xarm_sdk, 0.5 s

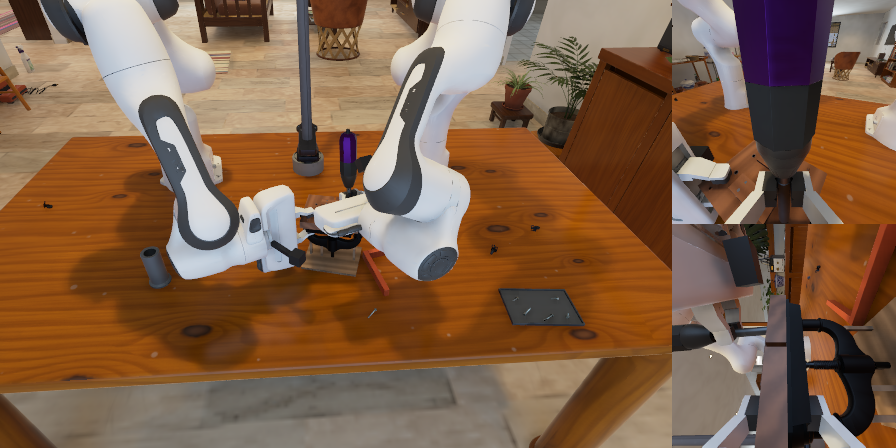R 446 -3 133, -40 92 0, 0 0 -100, 34. L 451 85 201, -91 -38 -17, -38 92 0, 11. Camera 1118 3 669, -78 6 -63, 7 100 1
right.set_servo_cartesian([446.0, -3.2, 132.7, -90.0, -0.2, 23.5])
right.set_gripper_position(358)
left.set_servo_cartesian([450.8, 85.3, 201.2, 179.4, -80.4, -156.9])
left.set_gripper_position(113)

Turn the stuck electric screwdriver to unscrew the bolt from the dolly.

right.set_servo_cartesian([446.3, -3.4, 132.8, -90.0, -0.1, 23.4])
right.set_gripper_position(0)
left.set_servo_cartesian([448.2, 84.3, 201.2, 179.9, -80.6, -141.3])
left.set_gripper_position(5)
